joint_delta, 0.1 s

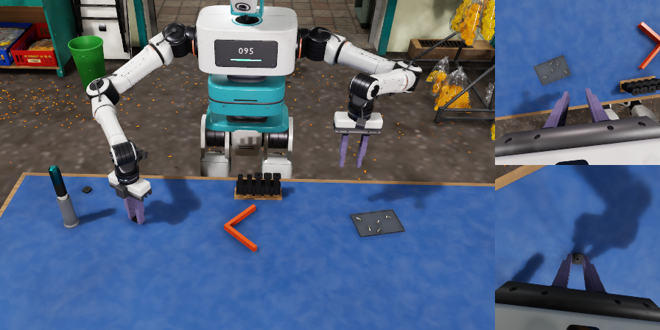R joints 60 48 -68 81 -109 86 -121, 514 -332 13, 0 0 -100, 49 87 0, 27. L joints 75 63 -61 107 -92 107 42, 432 331 202, 1 0 -100, 0 -100 0, 41. Torso joints 340. Base. Camera 1529 54 1082, -77 -2 -64, -4 100 1

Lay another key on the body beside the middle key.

R508503503508504511504473 B500500500
